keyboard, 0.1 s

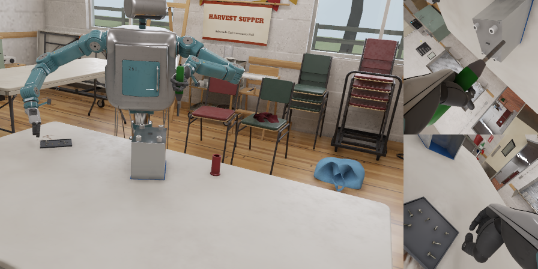R -751 643 1652, 0 100 0, 43 0 -91, 2, tips 17 35 106, 18 60 108, 6 43 73. L -49 326 1534, 38 14 -91, 91 -21 34, 0, tips 18 -62 117, 22 -67 124, 5 -37 119. Base. Camera 1459, 2 33 94, 100 -7 0

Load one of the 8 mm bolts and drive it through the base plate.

L> a20 f1 s5 e4
